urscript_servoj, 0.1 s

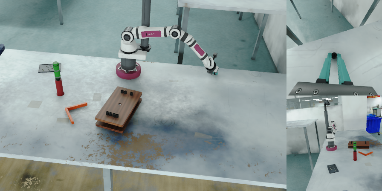R joints -81 72 61 47 57 51, -74 597 16, -62 34 -71, 48 87 0, 16. Camera 1758 244 1191, -79 -6 -62, -11 99 4
servoj([-1.4224, 1.2500, 1.0705, 0.8278, 0.9991, 0.8932])
rq_move(203)

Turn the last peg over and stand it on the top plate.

servoj([-1.4224, 1.2473, 1.0723, 0.8271, 0.9997, 0.8941])
rq_move(222)
